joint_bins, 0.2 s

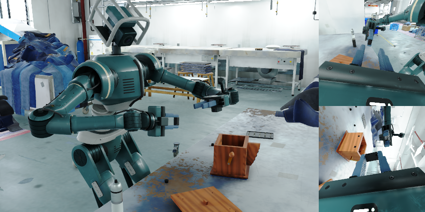R joints 13 74 -24 122 -39 35 -173, 409 -168 258, 34 92 -21, -10 25 96, 31. L joints 64 29 -66 79 -29 68 -94, 457 -24 292, -36 -93 -4, -91 36 -20, 36. Torso joints 377. Base. Camera 955 -1281 623, -47 85 -24, 88 48 -2

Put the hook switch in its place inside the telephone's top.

124 105 139 128 119 128 134 60 125 125 128 129 129 121 129 83 128 128 128 128
